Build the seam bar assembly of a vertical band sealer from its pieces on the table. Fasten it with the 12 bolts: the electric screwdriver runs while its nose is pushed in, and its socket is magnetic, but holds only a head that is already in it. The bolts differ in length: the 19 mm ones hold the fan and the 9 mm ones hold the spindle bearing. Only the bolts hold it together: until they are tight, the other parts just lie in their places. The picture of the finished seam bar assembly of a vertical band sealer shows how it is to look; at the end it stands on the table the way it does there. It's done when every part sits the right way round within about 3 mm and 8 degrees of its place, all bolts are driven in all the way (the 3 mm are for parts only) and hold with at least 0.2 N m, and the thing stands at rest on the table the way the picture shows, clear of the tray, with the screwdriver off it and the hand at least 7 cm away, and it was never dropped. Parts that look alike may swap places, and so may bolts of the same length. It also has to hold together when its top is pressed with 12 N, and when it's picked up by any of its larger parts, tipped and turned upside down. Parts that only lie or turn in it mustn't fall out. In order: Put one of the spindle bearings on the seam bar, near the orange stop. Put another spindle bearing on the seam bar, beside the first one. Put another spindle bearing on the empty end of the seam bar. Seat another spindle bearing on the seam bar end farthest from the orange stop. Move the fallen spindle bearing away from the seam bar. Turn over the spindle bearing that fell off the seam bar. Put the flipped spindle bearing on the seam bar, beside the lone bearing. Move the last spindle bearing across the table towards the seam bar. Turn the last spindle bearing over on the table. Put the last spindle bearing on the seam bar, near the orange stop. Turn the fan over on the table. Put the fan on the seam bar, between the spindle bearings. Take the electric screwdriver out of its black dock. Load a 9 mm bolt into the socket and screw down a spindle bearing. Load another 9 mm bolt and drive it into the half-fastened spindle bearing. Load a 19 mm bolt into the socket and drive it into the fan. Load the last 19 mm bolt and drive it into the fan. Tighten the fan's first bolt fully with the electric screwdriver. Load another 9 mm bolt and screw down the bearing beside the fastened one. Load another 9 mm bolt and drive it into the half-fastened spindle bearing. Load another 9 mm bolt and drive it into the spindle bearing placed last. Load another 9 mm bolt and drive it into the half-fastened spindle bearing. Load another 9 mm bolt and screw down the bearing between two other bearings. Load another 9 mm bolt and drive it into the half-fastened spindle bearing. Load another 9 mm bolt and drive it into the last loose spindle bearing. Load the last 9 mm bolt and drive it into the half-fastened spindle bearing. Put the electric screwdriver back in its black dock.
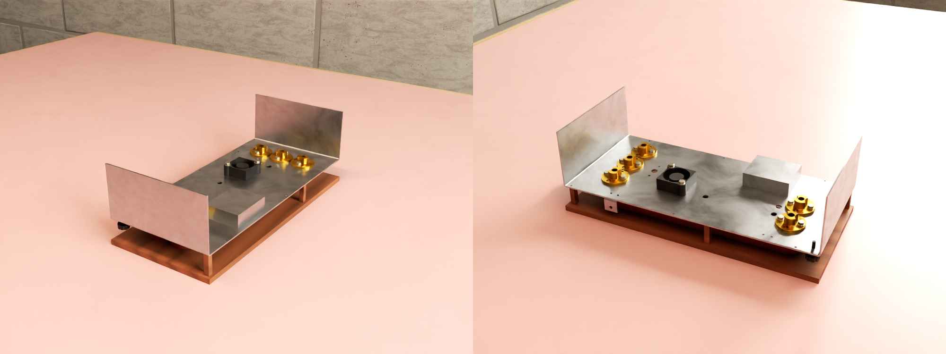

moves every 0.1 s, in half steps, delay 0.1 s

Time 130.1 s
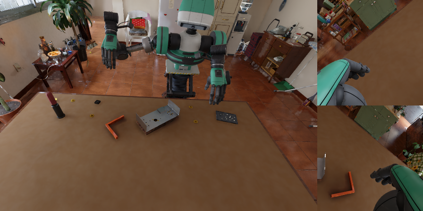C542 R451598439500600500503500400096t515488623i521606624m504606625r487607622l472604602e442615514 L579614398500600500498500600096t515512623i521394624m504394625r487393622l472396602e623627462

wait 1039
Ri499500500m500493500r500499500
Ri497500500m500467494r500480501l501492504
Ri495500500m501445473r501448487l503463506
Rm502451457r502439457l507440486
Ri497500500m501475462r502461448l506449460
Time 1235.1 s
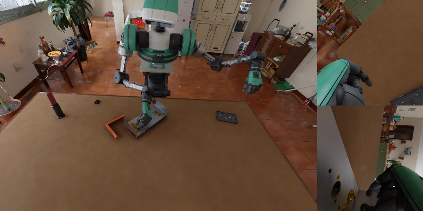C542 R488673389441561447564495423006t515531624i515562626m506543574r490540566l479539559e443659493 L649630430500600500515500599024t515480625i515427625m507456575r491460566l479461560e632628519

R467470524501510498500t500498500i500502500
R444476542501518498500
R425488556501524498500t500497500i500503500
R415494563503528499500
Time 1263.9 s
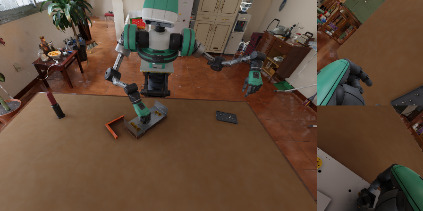C542 R496677403500600501573501431013t515528625i515569626m507544566r490541559l479540554e429649484 L649630430500600500515500599024t515480625i515427625m507456575r491460566l479461560e632627519

R500502500
R500504500
hold
hold
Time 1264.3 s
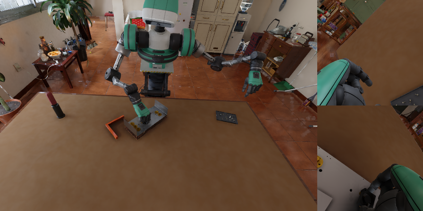C542 R496678403500600500573500431013t515528625i515569626m507544566r490541559l479540554e429649484 L649630430500600500515500599024t515480625i515427625m507456575r491460566l479461560e632627519

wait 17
Rt501506498
hold
hold
hold
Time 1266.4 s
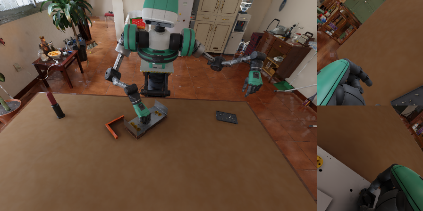C542 R496678403500600500573500431013t515528624i515569626m507544566r490541559l479540554e429650484 L649630430500600500515500599024t515480625i515427625m507456575r491460566l479461560e632627519

hold
hold
hold
Rt500506499
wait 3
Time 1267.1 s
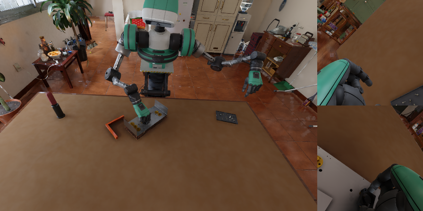C542 R496678403500600500573500431013t515528624i515568626m507544566r490541559l479540554e429650484 L649630430500600500515500599024t515480625i515427625m507456575r491460566l479461560e632627519

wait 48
R497500501498498496500
R496504499494498494500
R494506501
R496506499
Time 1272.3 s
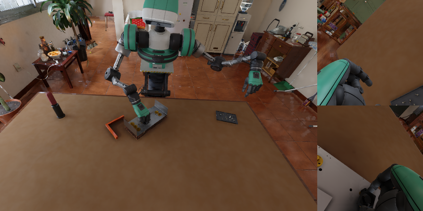C542 R495678403503600498573497432013t515528624i515568626m507544566r490541559l479540554e428650485 L649630430500600500515500599024t515480625i515427625m507456575r491460566l479461560e632627519

R497504501
R498506499
R500506500
R500504500
